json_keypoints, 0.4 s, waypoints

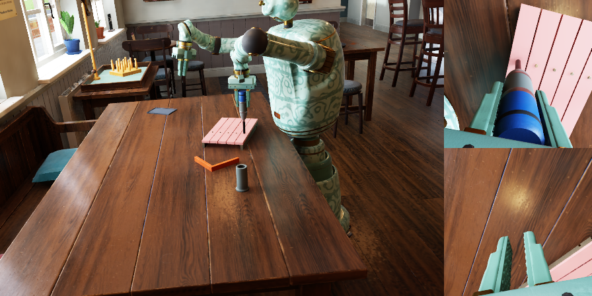R 513 -321 270, 21 0 -98, -92 -34 -20, 16. L 332 24 176, 0 0 -100, 81 -58 0, 35. Base. Camera 927 1586 683, -27 -88 -39, -94 32 -6
{"right": {"points": [487.5, -321.2, 387.1, 529.1, -315.4, 273.2, 496.1, -327.6, 266.2]}, "left": {"points": [332.3, 24.7, 295.9, 354.3, 8.3, 175.9, 309.9, 40.2, 175.9]}, "base": [0.0, 0.0, 0.000]}

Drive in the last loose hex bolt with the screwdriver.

{"right": {"points": [488.5, -321.8, 387.1, 529.4, -315.3, 273.0, 496.3, -327.4, 266.1]}, "left": {"points": [331.9, 23.9, 291.9, 350.1, 11.3, 171.9, 313.7, 37.2, 171.9]}, "base": [0.2, 0.3, -0.001]}
